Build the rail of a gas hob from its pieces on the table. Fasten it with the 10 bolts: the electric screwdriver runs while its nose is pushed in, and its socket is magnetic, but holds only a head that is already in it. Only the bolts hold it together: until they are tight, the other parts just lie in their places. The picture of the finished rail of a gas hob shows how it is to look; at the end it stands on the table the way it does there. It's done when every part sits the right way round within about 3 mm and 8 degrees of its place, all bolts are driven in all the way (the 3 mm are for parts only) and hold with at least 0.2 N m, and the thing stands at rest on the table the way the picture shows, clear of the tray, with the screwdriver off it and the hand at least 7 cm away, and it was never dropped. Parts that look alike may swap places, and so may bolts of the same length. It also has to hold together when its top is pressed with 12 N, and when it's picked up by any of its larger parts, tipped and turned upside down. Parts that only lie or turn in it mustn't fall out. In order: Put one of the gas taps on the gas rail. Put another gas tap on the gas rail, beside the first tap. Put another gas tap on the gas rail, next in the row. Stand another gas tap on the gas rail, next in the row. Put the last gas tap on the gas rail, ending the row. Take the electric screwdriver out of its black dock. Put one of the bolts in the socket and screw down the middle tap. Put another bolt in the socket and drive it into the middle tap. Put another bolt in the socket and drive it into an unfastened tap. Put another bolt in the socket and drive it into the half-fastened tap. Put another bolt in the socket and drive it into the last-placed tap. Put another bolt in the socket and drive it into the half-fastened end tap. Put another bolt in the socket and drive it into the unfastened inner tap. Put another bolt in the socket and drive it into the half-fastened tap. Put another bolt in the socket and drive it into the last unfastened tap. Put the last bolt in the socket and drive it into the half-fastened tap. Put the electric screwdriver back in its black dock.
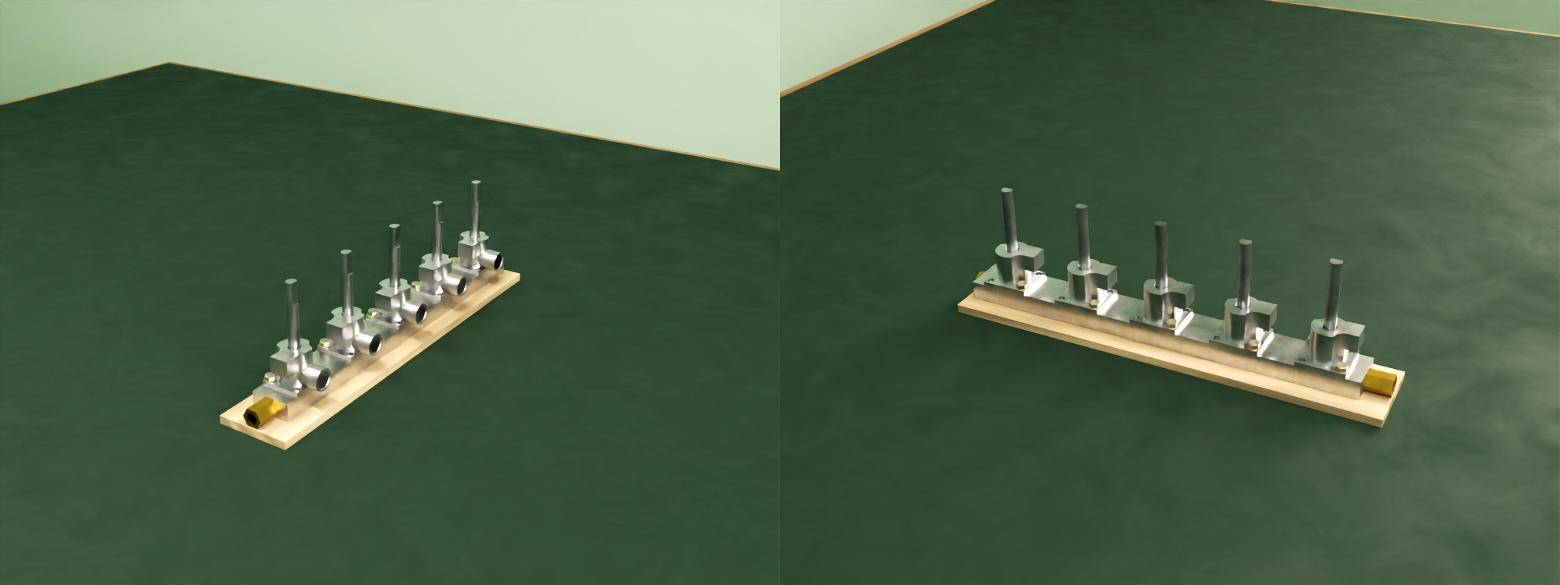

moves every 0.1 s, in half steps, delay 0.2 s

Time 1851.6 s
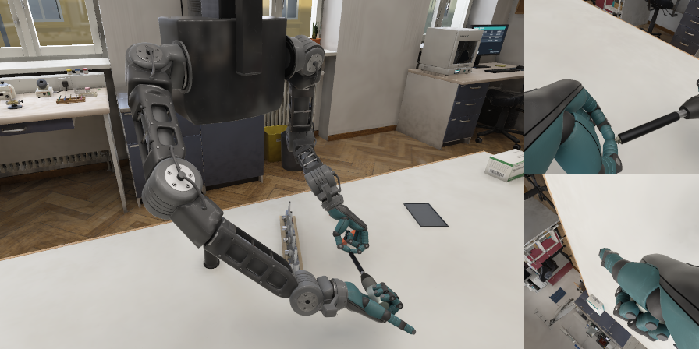C528 R584635384586451515551585487000t564596580i522533565m505530559r489530561e460584400 L567653432485578440401485505000t517461606i519447608m507455565r490457557e542617553

L498492497527490503500e529506451
L499492498519494510500e536502463
L499496498507500517500e532500484
L503498501501502522500
L503498501500504523500
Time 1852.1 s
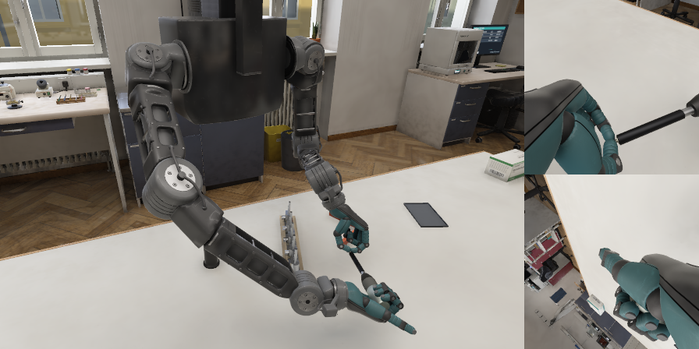C528 R584635384586451515551585487000t564596580i522533565m505530559r489529561e460584400 L566652432483587453402479495000t517461606i519447608m507455565r490457557e549618544

L502498499498504517500
hold
L500500500
hold
Li501504497
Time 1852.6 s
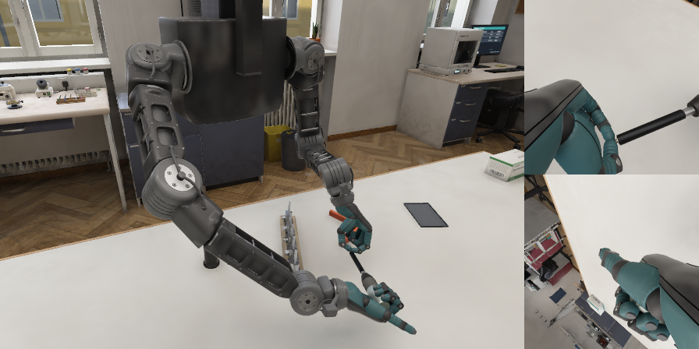C528 R584635384586451515551585487000t564596580i522533565m505530559r489529561e460584400 L566651432471583453406466498000t517461606i519447608m507455565r490457557e550618544

hold
hold
hold
hold
hold
